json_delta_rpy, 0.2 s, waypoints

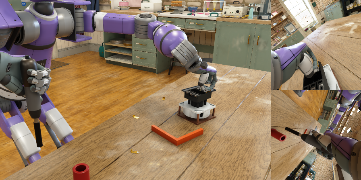R 573 -350 1047, 84 40 -38, -48 86 -15, 0, tips 65 96 79, 21 36 81, 5 32 72, -11 30 67. L 679 304 866, 10 15 -98, -25 -95 -17, 0, tips 18 -41 106, 19 -53 107, 7 -45 62, -10 -43 56. Base. Camera 1017 -684 1254, -54 77 -36, 82 57 0

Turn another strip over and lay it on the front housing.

{"right": {"position": {"x": -0.4, "y": -0.1, "z": 0.6}, "rotation": {"roll": -0.1, "pitch": 0.2, "yaw": 0.0}, "thumb": {"thumb_x": -0.5, "thumb_y": -0.8, "thumb_z": 1.8}, "index": {"index_x": 0.0, "index_y": -0.2, "index_z": -1.3}, "middle": {"middle_x": 0.0, "middle_y": 1.0, "middle_z": -3.2}, "ring": {"ring_x": -0.1, "ring_y": 1.1, "ring_z": -3.3}}, "left": {"position": {"x": -0.2, "y": -0.6, "z": -0.6}, "rotation": {"roll": -1.9, "pitch": 0.5, "yaw": 0.2}, "thumb": {"thumb_x": 0.5, "thumb_y": -3.8, "thumb_z": -1.9}, "index": {"index_x": 0.5, "index_y": 3.8, "index_z": -2.2}, "middle": {"middle_x": 0.0, "middle_y": -0.1, "middle_z": 0.0}, "ring": {"ring_x": 0.0, "ring_y": 0.1, "ring_z": 0.2}}, "base": {"forward": 0.0, "left": 0.1, "turn_left": 0.0}}
